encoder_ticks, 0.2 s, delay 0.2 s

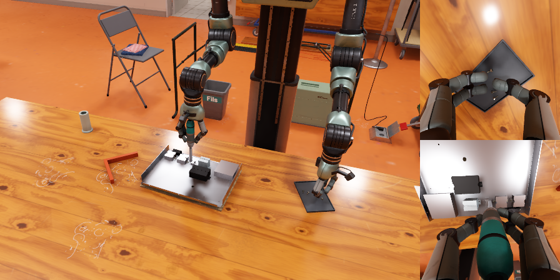R joints -9 -6 97 -8 -87 92, 373 -213 131, 2 -4 -100, -5 -100 3, 19, tips 0 -18 145, 12 20 146, -12 16 146. L joints 1 4 68 4 -69 153, 391 268 27, 0 0 -100, 91 -42 0, 7, tips 0 12 129, 12 -12 130, -12 -11 130. Torso joints 932. Base. Camera 1317 167 827, -78 -26 -57, -32 95 2
1950,1978,3156,1957,1053,3097,19,0,-18,145,12,20,146,-12,16,146,2059,2091,2823,2095,1261,3794,7,0,12,129,12,-12,130,-12,-11,130,932,0,0,2048

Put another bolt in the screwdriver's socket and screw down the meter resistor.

1949,1978,3162,1957,1048,3097,4,0,6,134,12,-5,135,-12,2,141,2059,2091,2824,2096,1261,3794,6,0,12,129,12,-12,130,-12,-10,130,932,0,0,2048
